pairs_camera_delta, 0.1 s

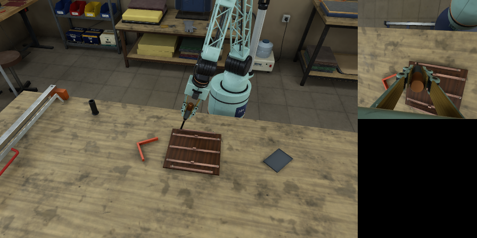R 50 -34 1400, -25 65 72, 95 31 4, 30. Base. Camera 1120, 0 -71 -70

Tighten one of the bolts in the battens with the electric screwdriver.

position x=+7 y=+2 z=+1 rotation rx=+0.5 ry=-1.1 rz=+1.1 grip=-30
